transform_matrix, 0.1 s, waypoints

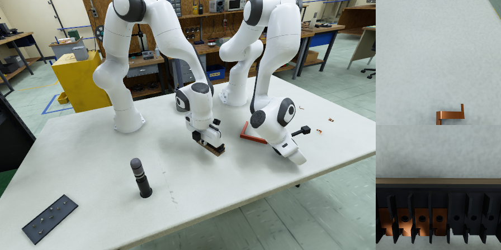R 414 -25 807, -1 3 -100, 92 39 0, 0. L 593 333 779, 15 69 -71, 98 -21 0, 13. Camera 993 -253 1360, -78 21 -59, 31 95 -7
right matrix: -0.388 0.921 -0.010 0.414 0.921 0.388 0.035 -0.025 0.036 0.004 -0.999 0.807; gripper: 0.000
left matrix: 0.148 0.977 0.153 0.593 0.693 -0.213 0.689 0.333 0.706 0.004 -0.708 0.779; gripper: 0.013

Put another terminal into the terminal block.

right matrix: -0.390 0.921 -0.015 0.414 0.920 0.391 0.031 -0.024 0.035 -0.001 -0.999 0.807
left matrix: 0.148 0.977 0.153 0.593 0.693 -0.213 0.689 0.334 0.706 0.004 -0.708 0.778; gripper: 0.000
